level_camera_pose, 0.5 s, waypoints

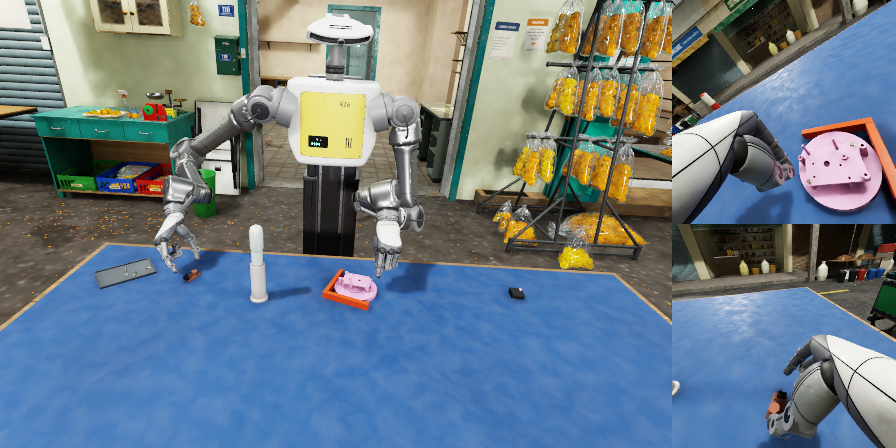R -406 577 919, 53 81 -26, -51 6 -86, 40, tips 13 14 134, 16 93 135, 7 47 80, -11 43 71. L 150 568 886, -7 99 -10, -12 9 99, 0, tips 18 -46 133, 19 -53 135, 7 -48 68, -11 -46 60. Base. Camera 628, 2 43 90, 100 -5 0
R399644480553581474449506414040t500500500i500500500m500500500r500500500 L538642471493599490488509599000t500500500i500500500m500500500r500500500 B500500500

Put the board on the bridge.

R399644480553581474449506414023t501513499i502481499m500500497r500500498 L536641466483597483523521595000t502481492i503519491
